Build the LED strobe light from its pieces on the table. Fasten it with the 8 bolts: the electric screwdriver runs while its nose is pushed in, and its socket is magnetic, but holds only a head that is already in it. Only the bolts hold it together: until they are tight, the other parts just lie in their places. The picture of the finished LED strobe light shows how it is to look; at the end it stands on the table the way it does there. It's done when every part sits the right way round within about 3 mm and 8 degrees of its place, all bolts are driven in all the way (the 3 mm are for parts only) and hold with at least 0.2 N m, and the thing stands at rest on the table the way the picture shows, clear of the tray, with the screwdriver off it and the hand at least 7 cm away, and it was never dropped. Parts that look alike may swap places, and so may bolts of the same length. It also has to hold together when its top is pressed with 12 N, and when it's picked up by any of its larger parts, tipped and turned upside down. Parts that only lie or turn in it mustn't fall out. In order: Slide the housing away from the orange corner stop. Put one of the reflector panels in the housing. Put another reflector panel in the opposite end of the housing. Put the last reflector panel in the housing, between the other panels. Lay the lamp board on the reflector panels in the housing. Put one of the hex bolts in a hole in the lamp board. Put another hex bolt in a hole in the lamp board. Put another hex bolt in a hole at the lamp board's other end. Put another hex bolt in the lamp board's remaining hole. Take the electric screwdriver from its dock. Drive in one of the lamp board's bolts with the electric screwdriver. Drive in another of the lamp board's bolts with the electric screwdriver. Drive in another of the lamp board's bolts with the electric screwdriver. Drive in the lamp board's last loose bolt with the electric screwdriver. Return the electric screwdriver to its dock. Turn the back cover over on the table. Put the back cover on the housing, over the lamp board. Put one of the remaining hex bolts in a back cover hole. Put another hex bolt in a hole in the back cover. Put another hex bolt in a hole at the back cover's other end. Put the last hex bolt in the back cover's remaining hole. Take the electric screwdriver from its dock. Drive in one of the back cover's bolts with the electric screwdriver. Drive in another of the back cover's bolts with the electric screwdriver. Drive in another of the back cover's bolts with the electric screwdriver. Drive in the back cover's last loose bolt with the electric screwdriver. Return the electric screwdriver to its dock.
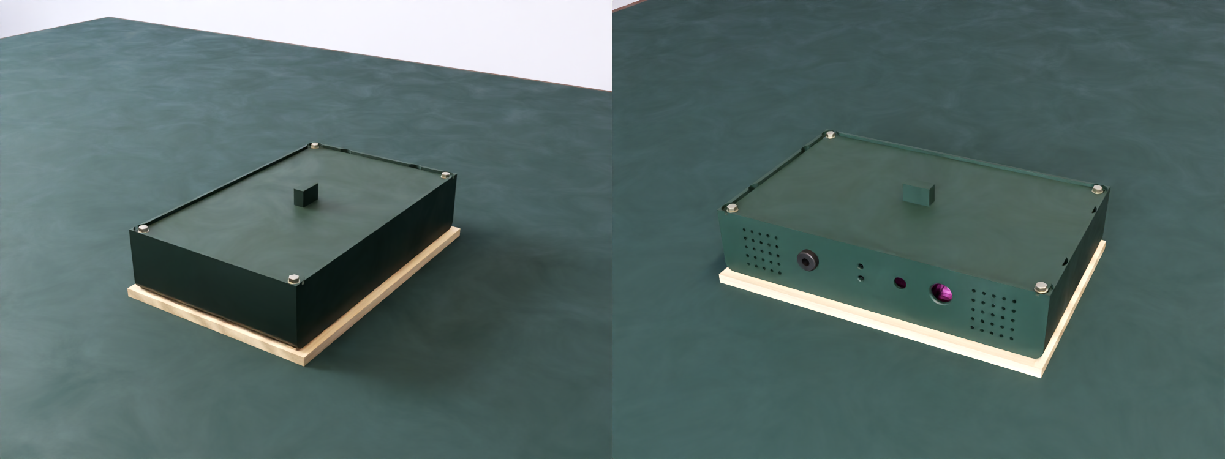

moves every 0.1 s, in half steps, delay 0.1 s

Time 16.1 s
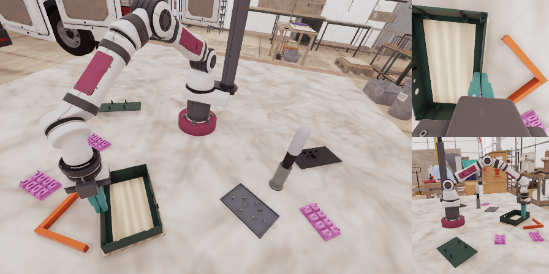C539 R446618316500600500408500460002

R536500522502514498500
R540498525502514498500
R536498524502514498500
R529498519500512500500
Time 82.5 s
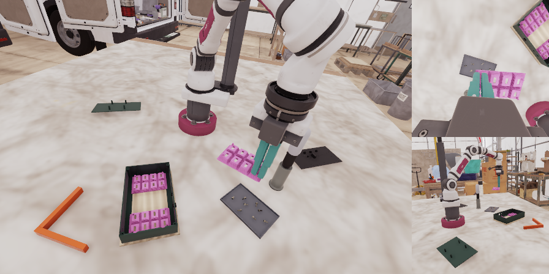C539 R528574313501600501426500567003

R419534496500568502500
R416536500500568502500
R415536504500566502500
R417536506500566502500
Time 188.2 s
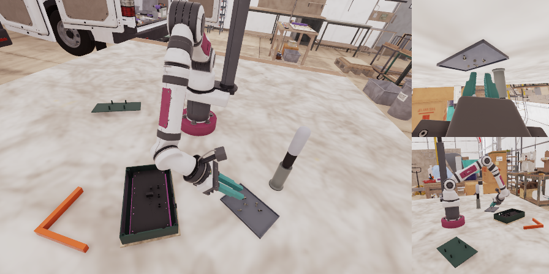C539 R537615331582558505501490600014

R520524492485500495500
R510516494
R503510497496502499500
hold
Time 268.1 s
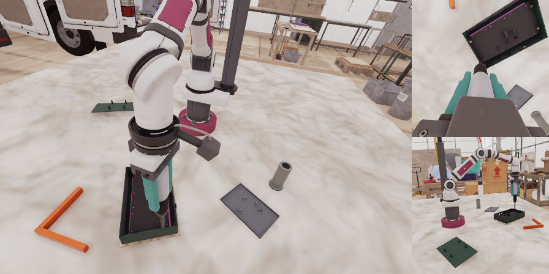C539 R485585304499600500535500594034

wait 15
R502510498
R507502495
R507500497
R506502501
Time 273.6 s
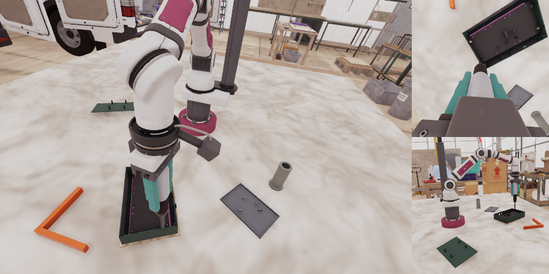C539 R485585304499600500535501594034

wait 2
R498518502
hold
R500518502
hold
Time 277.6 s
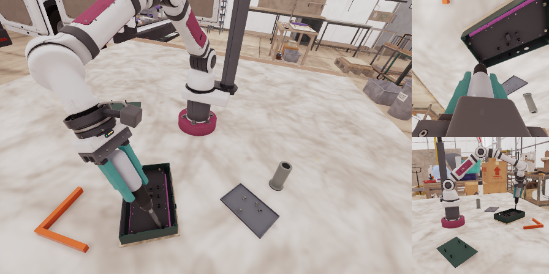C539 R472587309538592485535500594034

R496490501498500498500
R498484502498500500500
R498478500500500502500
R500470500501500504500
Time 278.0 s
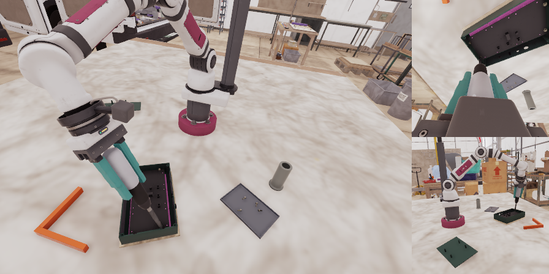C539 R471585309540590484535501594034

R500462500503500505500
R502466502
R502480500
R502494500500500500500
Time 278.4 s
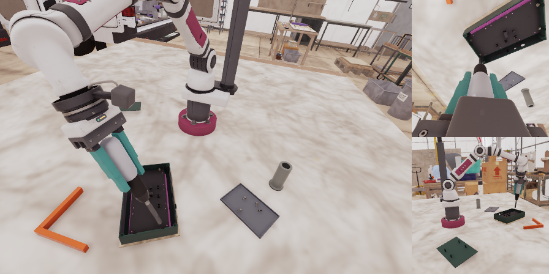C539 R471579309537592486535500594034

hold
hold
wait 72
R505492497501500504500
R511488494504498511500
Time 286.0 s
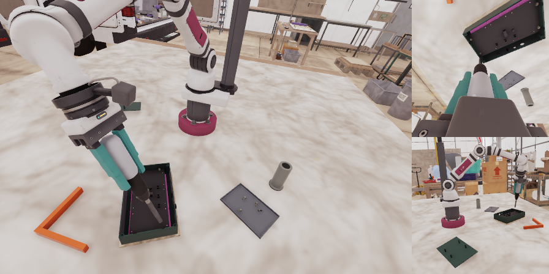C539 R471578309537592486535500594034

R516484493506498518500
R516482491508500520500
R512482492506502518500
R507486495505502513500
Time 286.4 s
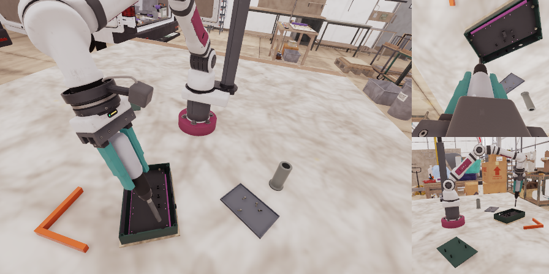C539 R474575308527596490534500594034

R504492499502502509500
R502496500
hold
hold
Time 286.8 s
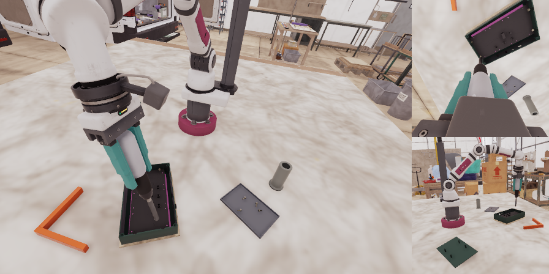C539 R475574307520598492536501593034

hold
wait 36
R502498500
R510504508499500504500
R521512517496500507500
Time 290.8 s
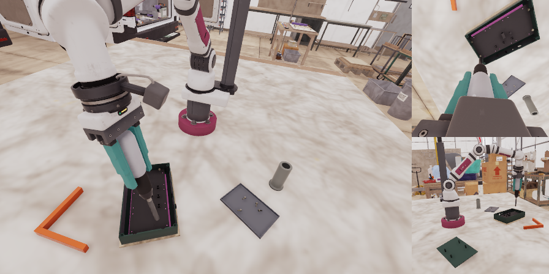C539 R476574307520598492536501593034

R530516521491500512500
R532520523488502518500
R526522520488502518500
R520524513489502514500
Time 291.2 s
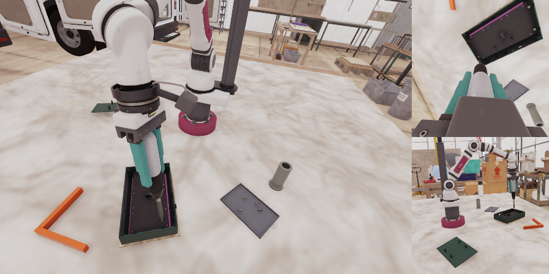C539 R482578312509598484536512593034

R510524502494502507500
R501520494
R500512492
R499506496498500500500
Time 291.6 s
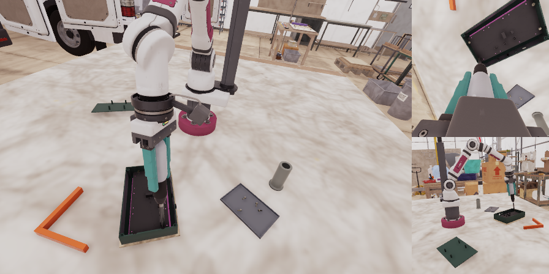C539 R483583312504598481536516592034

R500502498
hold
hold
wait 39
R500502500
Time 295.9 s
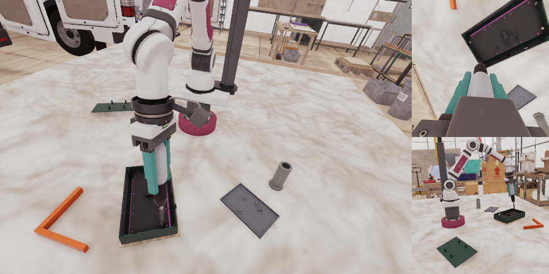C539 R483584311504598480536517592034

R500504500
R502506500
R500504498
hold
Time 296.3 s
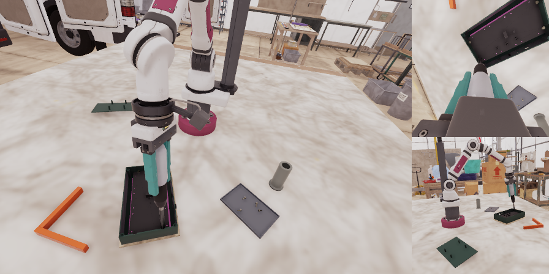C539 R484585311504598480536517592034

R500502498
R500502498
R501500496
hold
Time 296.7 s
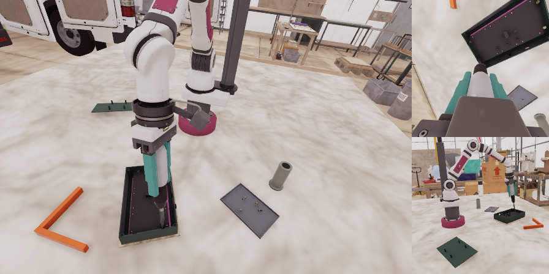C539 R484585311504598480536517592034

R501500496
hold
R501500496
R501500496
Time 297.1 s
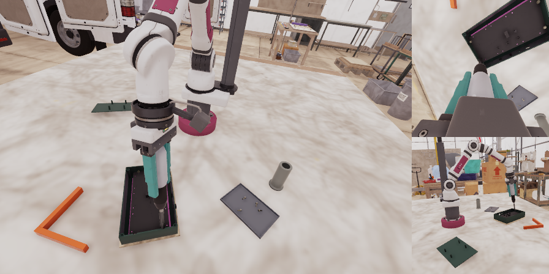C539 R484585310504598481536517592034

R501500494
R502500492500500502500
R503500488502500502500
R503500486504500501500
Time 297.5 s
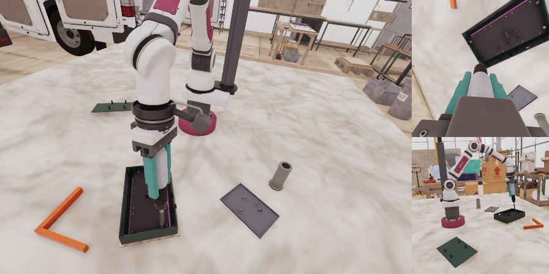C539 R484585310503598483536515592034

R503500484506500501500
R502502484505500503500
R502504484505500503500
R502504484505500503500
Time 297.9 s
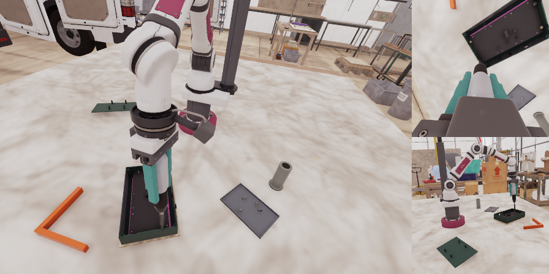C539 R484585307502599490536509593034

R502502484507500504500
R502502484507500504500
R503504486505500503500
R502504490503500503500
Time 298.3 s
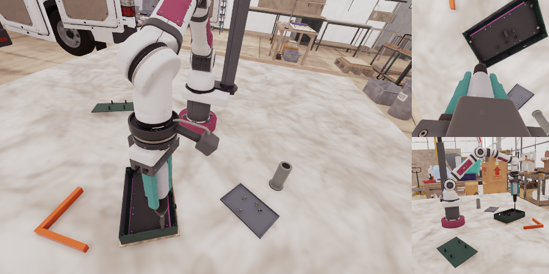C539 R485585304500600498536502593034

R501504494504500501500
R498504498
hold
hold
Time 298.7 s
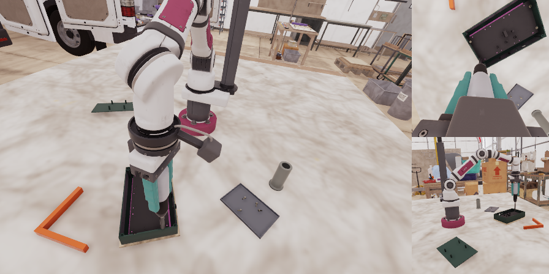C539 R485585304499600501536500593034

hold
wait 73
R500502502
R500498502
R500498502
